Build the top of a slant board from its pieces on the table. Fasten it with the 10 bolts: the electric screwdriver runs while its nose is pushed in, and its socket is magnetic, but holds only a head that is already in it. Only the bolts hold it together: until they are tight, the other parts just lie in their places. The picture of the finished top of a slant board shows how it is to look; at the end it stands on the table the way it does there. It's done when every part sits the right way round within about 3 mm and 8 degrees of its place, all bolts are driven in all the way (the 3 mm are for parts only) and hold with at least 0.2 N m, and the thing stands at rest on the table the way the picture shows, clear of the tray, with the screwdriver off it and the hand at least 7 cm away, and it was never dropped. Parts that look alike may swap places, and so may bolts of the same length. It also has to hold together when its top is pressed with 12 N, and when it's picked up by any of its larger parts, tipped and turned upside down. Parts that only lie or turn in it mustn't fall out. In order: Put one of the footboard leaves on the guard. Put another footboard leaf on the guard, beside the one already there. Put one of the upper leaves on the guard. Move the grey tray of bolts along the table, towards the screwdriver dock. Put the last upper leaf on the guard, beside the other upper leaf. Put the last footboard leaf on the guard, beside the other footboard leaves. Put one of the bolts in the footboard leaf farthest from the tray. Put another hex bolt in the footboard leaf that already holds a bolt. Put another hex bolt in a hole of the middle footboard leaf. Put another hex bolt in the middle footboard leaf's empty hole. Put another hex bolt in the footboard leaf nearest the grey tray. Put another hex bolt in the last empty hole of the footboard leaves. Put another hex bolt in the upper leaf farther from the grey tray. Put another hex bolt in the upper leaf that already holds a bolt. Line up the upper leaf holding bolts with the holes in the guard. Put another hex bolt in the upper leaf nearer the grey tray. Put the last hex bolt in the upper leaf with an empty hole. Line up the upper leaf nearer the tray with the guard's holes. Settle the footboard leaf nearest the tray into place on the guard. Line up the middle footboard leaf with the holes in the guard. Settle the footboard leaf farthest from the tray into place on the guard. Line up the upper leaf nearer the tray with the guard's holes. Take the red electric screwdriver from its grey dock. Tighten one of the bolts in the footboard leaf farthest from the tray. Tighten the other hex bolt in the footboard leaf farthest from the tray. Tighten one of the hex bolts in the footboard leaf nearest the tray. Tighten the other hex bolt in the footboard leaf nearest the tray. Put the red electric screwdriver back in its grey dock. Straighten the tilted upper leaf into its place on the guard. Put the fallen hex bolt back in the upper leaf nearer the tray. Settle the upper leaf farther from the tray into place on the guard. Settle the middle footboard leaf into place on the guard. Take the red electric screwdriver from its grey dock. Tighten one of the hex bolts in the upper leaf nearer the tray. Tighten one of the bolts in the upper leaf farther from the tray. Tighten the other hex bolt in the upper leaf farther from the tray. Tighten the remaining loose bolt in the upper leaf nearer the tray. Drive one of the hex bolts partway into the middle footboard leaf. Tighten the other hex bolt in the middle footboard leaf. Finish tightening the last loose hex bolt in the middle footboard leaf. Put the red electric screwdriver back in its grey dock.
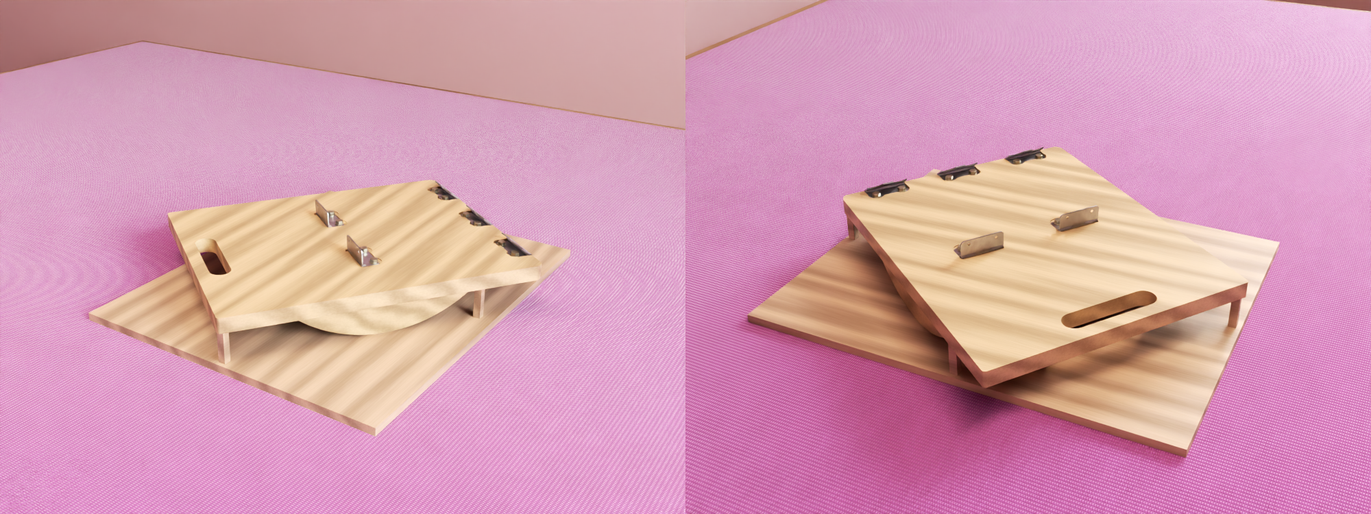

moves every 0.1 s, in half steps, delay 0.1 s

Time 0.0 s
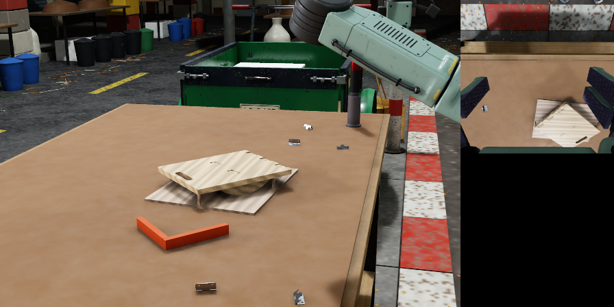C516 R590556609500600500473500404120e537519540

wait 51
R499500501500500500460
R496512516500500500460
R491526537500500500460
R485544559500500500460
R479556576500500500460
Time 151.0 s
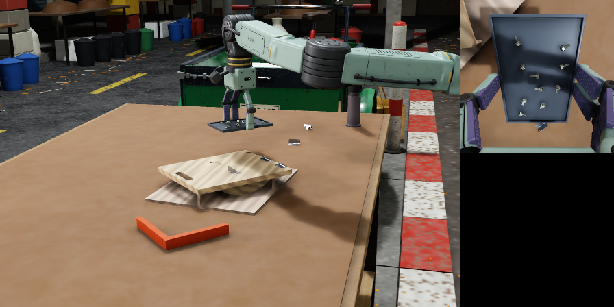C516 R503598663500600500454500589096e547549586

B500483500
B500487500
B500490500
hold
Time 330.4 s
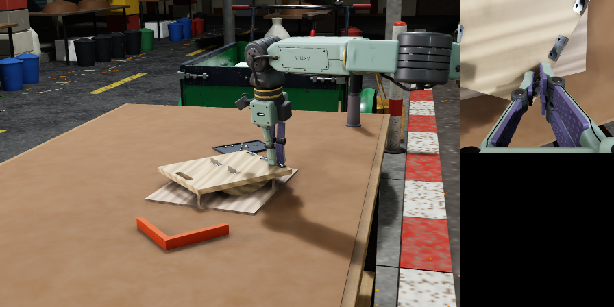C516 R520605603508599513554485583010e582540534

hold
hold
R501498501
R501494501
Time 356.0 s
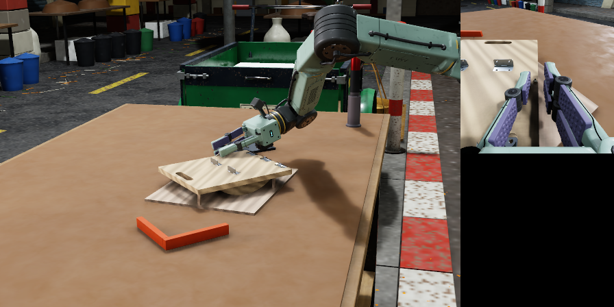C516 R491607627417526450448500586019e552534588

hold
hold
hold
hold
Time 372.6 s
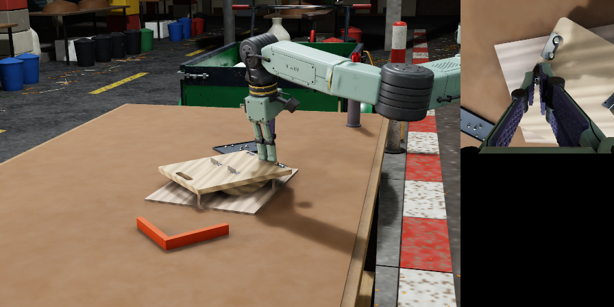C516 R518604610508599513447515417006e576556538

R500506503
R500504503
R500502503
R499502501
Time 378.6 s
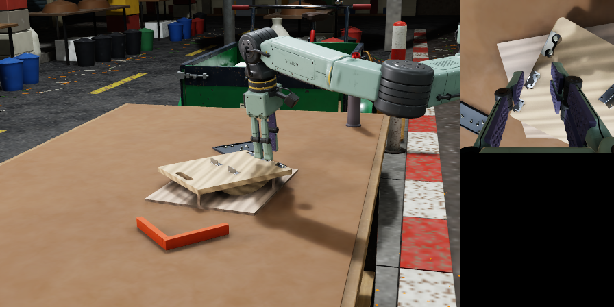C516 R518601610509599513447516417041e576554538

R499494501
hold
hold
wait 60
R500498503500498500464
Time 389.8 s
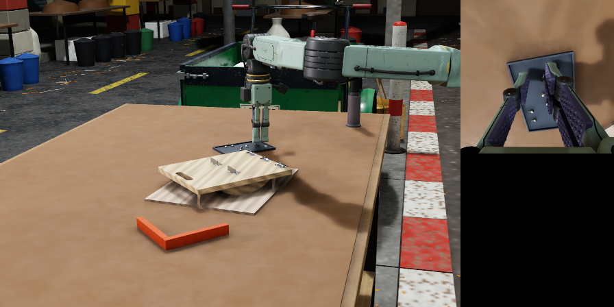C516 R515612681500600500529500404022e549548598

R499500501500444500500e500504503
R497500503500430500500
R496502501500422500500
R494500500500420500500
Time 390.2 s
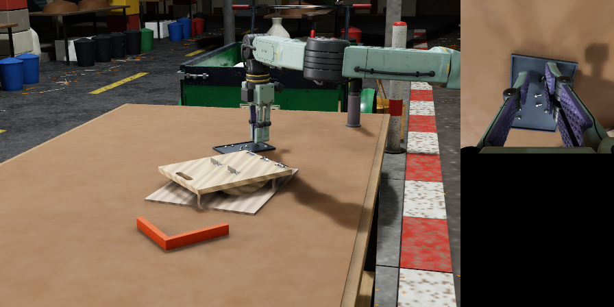C516 R515612682500600500563500422022e549549598

R496500499500420500500
R497500500500418500500
R497500500500420500500
R497498500500420500500
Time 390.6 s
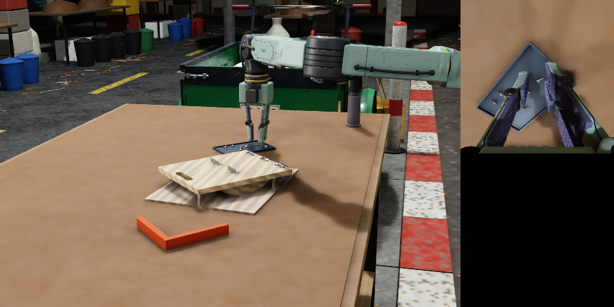C516 R514612682500600500596500470022e549547599

R496498499500420500500
R494500497500422500500
R494502494500422500500
R496502496500430500500
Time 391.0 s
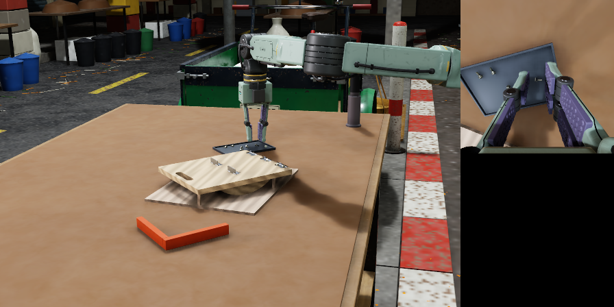C516 R513612681500600500596500527022e549546599

R497500497500446500500e499504496
R497500497500464500500
R499502499500482500500
hold
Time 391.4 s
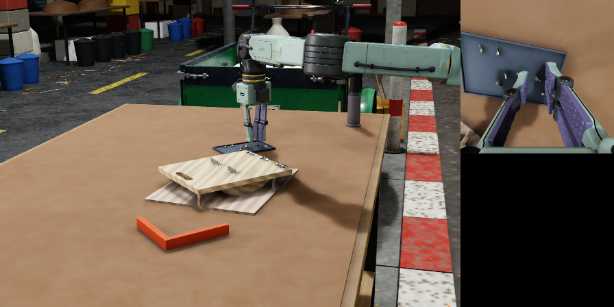C516 R512612681500600500577500563022e549546598

R500500500
hold
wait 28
R500494500500496500500
R499484499500486500500
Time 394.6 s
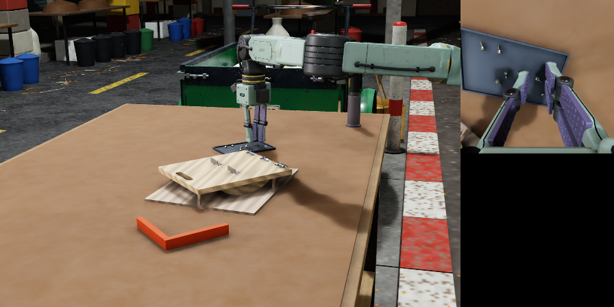C516 R512612680500600500576500565022e549546598

R499482496500470500500
R499492496500446500500
R500504497500430500500
R500510497500426500500
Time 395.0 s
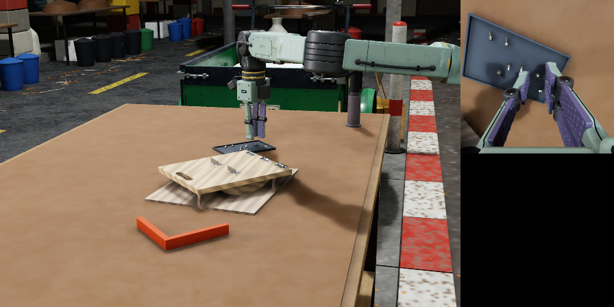C516 R512609680500600500560500580022e549545598

R500510497500436500500
R500506497500452500500
R500504497500470500500
hold
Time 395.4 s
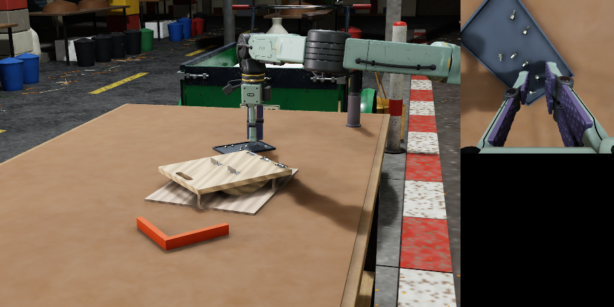C516 R512611679500600500518500598022e549544597

hold
R501500501500500500500
hold
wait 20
R500502500500498500490
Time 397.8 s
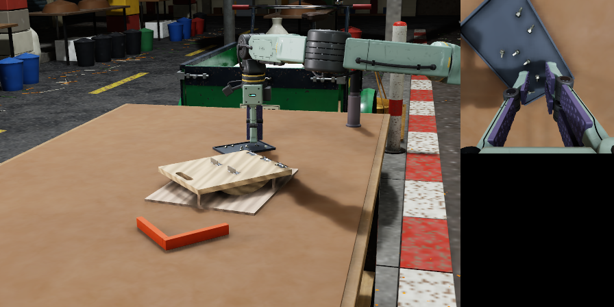C516 R512612679500600500512500599022e549544597

R500504497500490500500
R500510497500486500500
R500514500500490500500
R501516501500494500500
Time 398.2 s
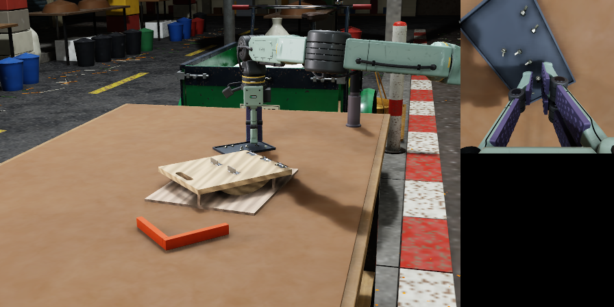C516 R512613679500600500505500600012e549544597

R501514501
R500508500
R500504500
hold
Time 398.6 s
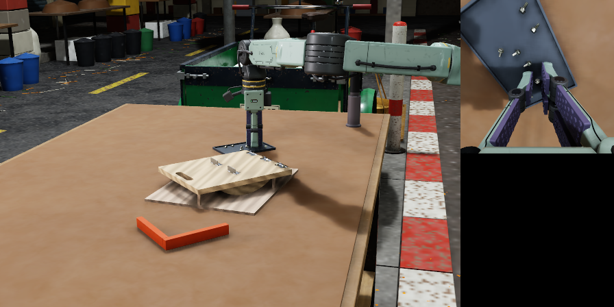C516 R512615679500600500504500600012e549546597

R500500500500500500495
hold
R500494500
R500500500500500500497
hold
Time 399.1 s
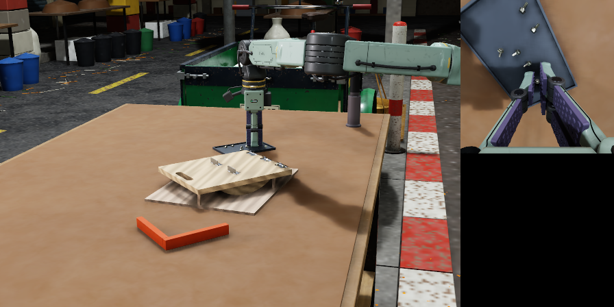C516 R512615679500600500504500600007e549546597

hold
hold
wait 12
R499494499
R499476496
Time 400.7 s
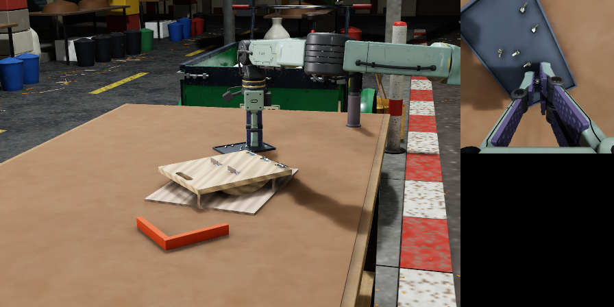C516 R512615679500600500504500600006e549546597

R499452490500502500500
R496430482500512500500
R490422473500524500500
R485444462500546500500
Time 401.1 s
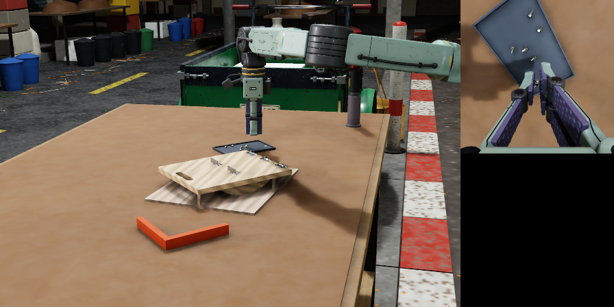C516 R511604676500600500510500600006e550541595

R481478454500562500500
R475496452499572499500
R474500456499574499500
R472500454500574500500
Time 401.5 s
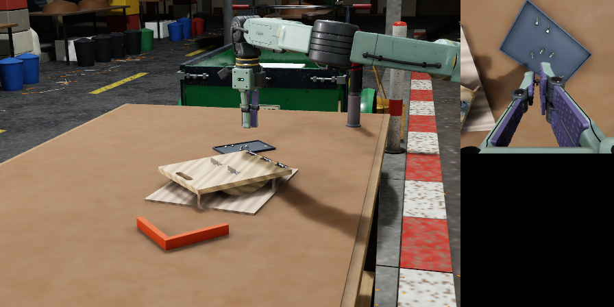C516 R507599667500600500552500585006e551539589

R474502453500574500500
R475502449500576500500
R478502452500574500500
R477502447499574501500
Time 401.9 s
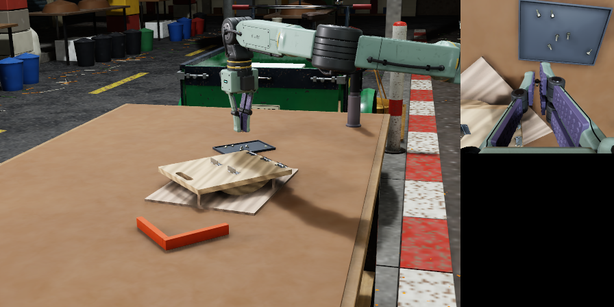C516 R502599657500600500589500546006e552541583

R477500447499574501500
R479498447500574500500
R481496449500574500500
R482496450500574500500
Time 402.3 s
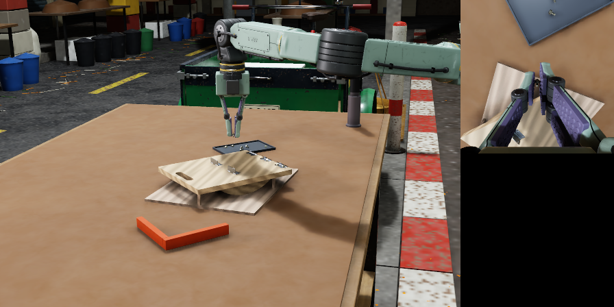C516 R497599646500600500600500494006e554542576

R482498450500574500500
R481500449500574500500
R479502445500574500500
R478504446499572499500
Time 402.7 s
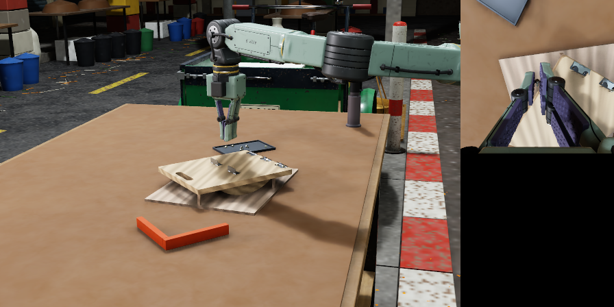C516 R493599635500600500582500443006e555543570

R479508453497564500500
R485518467499546501500
R492524483500524500500
R496518493500510500500
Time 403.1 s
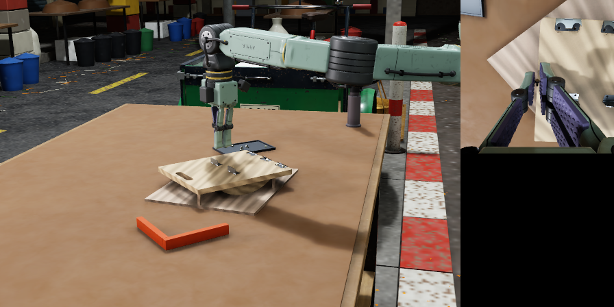C516 R489601626500600500554500416006e557545567

R499506499
hold
hold
hold
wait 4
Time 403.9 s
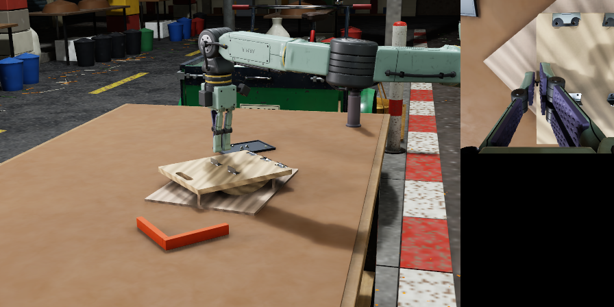C516 R489603626500600500552500415006e557546566

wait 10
R500508500
R500516497
R500518497
R500510497
R500504500
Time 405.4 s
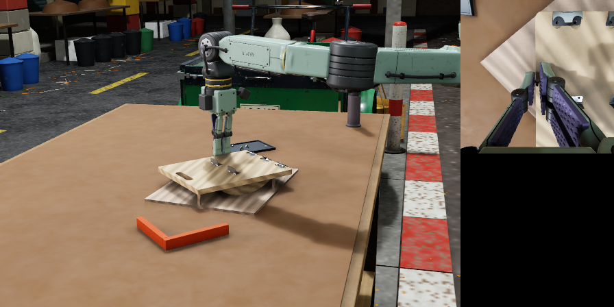C516 R489605625500600500552500415006e557547566

R500500500500500500512
hold
hold
hold
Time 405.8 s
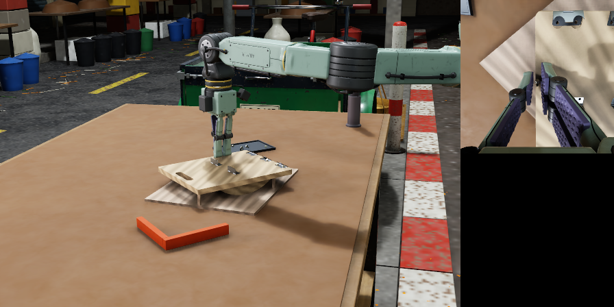C516 R489606626500600500552500415014e557547566

hold
R500490500500498500500
R499478501500494500500
R500478503500476500500
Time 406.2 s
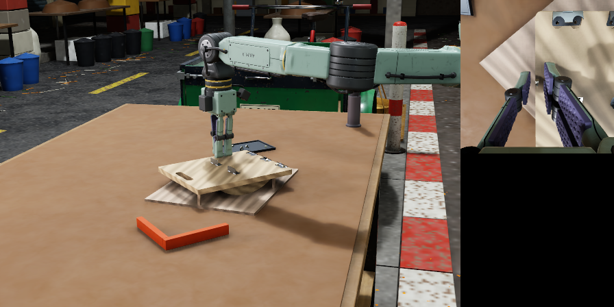C516 R489605625500600500552500415019e557547566

R500492503500452500500e499502501
R500500503500432500500
R499500504500422500500
R497498503500416500500
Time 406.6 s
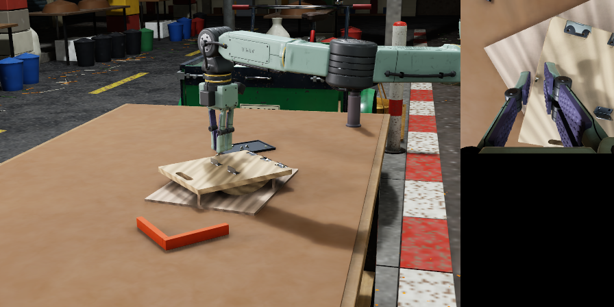C516 R489602626500600500576500435019e557546566

R496498501500414500500
R494498500500416500500
R496498501500414500500
R496500499500414500500
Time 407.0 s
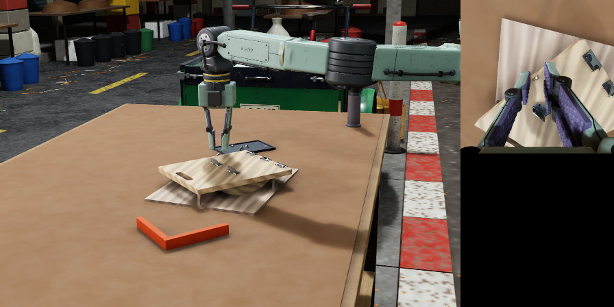C516 R488602626500600500600500491019e556545567

R497502497500414500500
R496500496500412500500
R494498497500414500500
R496498499500414500500
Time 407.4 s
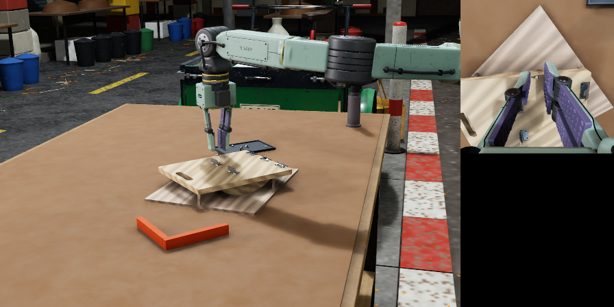C516 R487602626500600500586500551019e556544568

R499498499499414501500
R499500496499414501500
R500500494500414500500
R500500494500416500500
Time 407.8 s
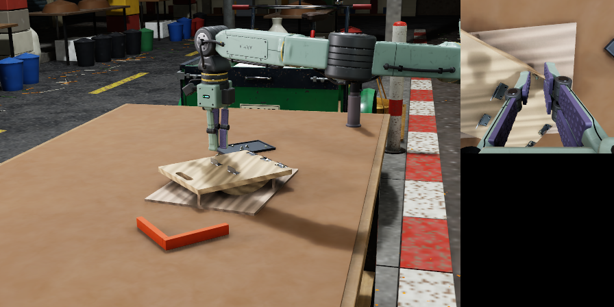C516 R487602626500600499539501592019e556543568

R500500494500414500500
R500500494500414500500
R500500494500416503500
R503506497493434521500
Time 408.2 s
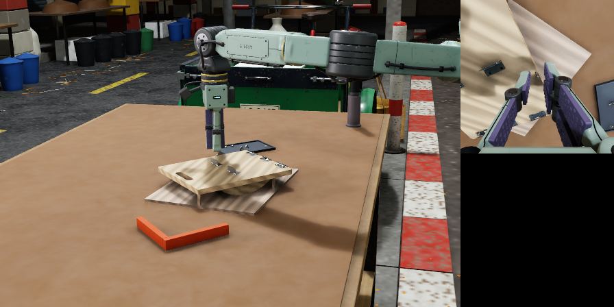C516 R487602624500600500479500598019e557542567

R507512502478462544500
R510512504468484556500
R508508506465496559500
R507506504465500559500
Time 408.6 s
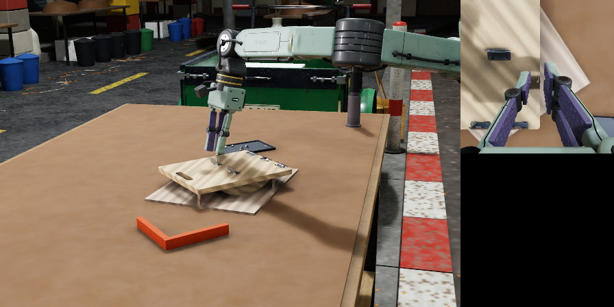C516 R488604624475596484448501586019e560535564

R508506506464500558500
R508504506465500556500
R508506506464500558500
R507506504467500555500
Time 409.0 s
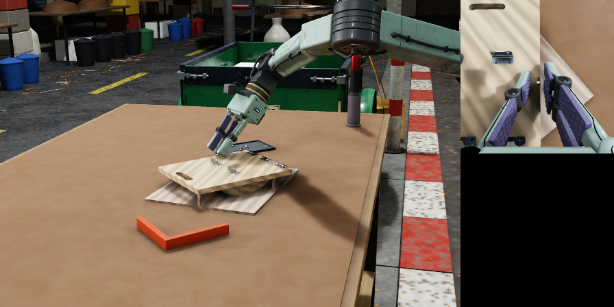C516 R490605625439570463448500585019e559529570

R506506506468500551500
R506506506475500541500
R503504506483500531500
R501502501490500518500
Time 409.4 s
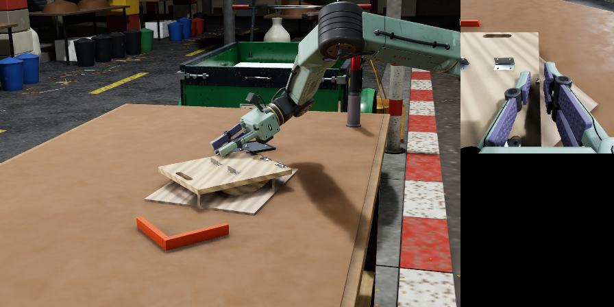C516 R491606626420535452449500586019e553533583

hold
hold
hold
hold
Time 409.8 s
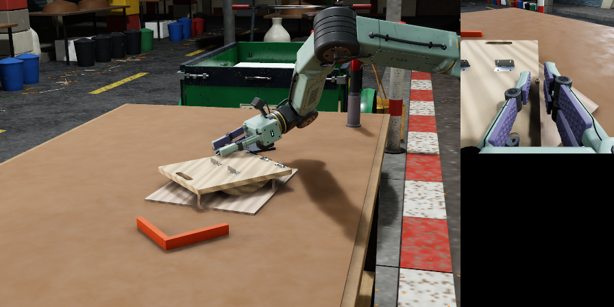C516 R491606627417526450449500586019e552535586

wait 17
R497500500
R494502500
hold
hold
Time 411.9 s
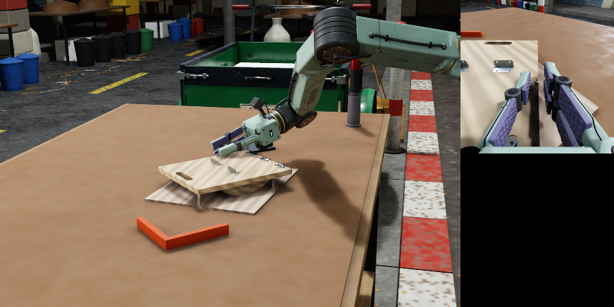C516 R490606627417526450448500586019e552535586

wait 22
R503498500
hold
R503498500
hold
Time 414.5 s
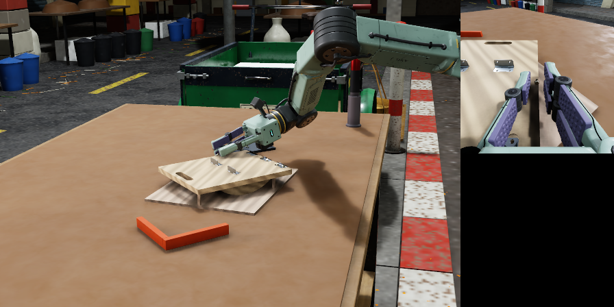C516 R491606627417526450449500586019e552535586

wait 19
R499500499
R499502499
R499502499
hold
hold
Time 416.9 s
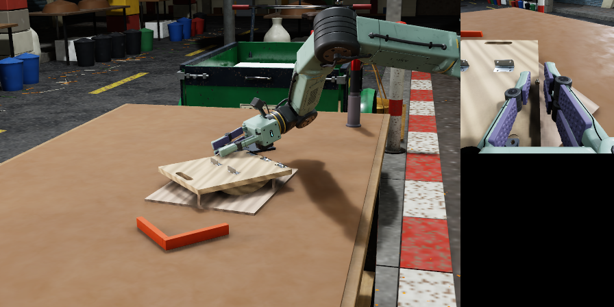C516 R491606626417526450449500586019e552535586

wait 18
R500500500500498500482
hold
R500500500500500500500
hold
hold
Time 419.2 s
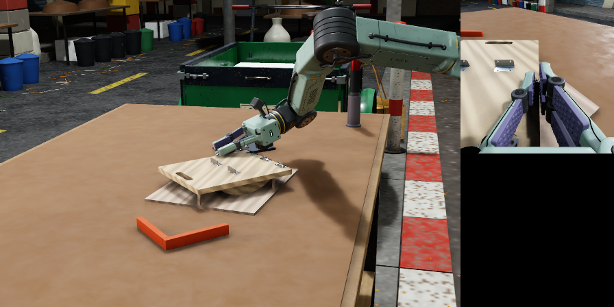C516 R491606626418526450448500585006e552535586

hold
hold
hold
hold
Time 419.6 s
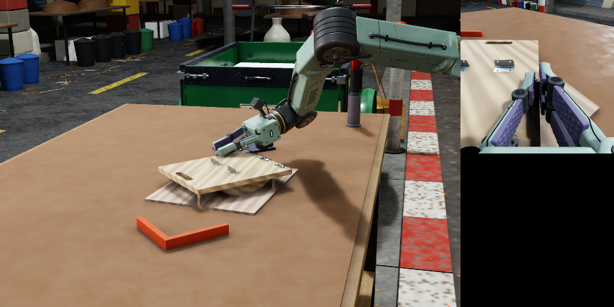C516 R491606626418526450448500585005e552535586

hold
hold
hold
hold
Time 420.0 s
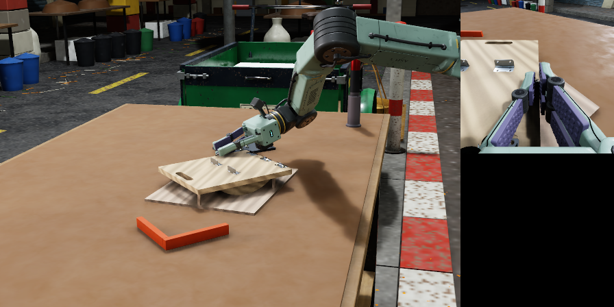C516 R491606626417526450448500586005e552535586

hold
hold
hold
hold
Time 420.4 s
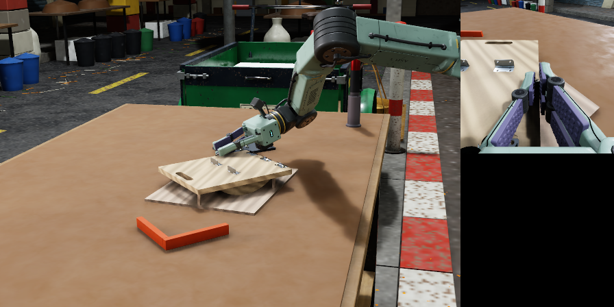C516 R491606626417526450448500586005e552535586

hold
R500498500
R500488500501500496500
R500474497506500489500
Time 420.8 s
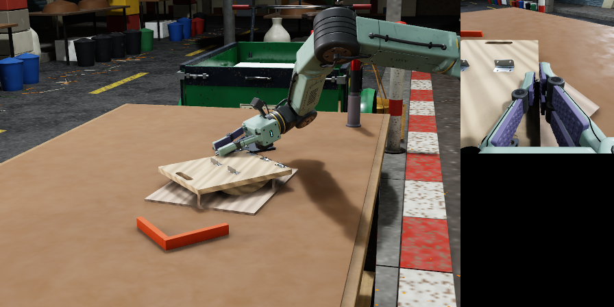C516 R491606626418526450448500585005e552535586

R497462494519500471500
R494458491529500452500
R504464490533514442500e548472392
R519474488532532444500e560490369
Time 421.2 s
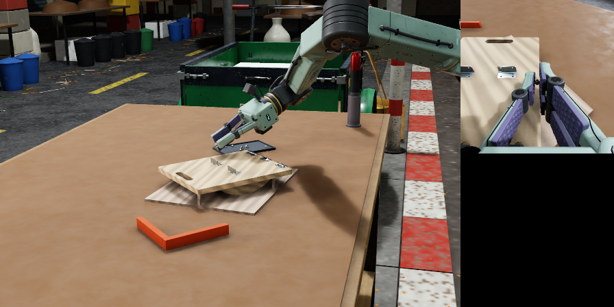C516 R490600625425548454448500585005e557527577

R531484481529548449500
R540492478523558455500
R544500479519564456500
R543504481515564455500
